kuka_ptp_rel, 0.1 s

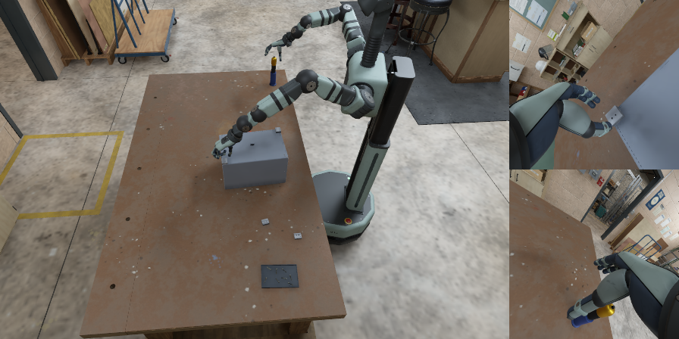R joints 147 64 32 109 44 11 -34, 543 -359 274, 17 16 -97, 96 -27 13, 81, tips 13 -10 103, 18 89 104, 3 89 105, -11 90 102. L joints 127 18 -22 71 -9 -16 2, 628 467 235, 0 2 -100, -93 -37 -1, 38, tips 13 -14 105, 20 -65 106, 5 -65 105, -9 -34 56. Torso joints 740. Base. Camera 292 1410 1251, 13 -65 -75, -98 -20 0

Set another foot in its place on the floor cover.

L: PTP_REL {A1 0.26, A2 -0.06, A3 -0.06, A4 -0.07, A5 0.01, A6 -0.34, A7 0.00}
L: GRIP(38.0)
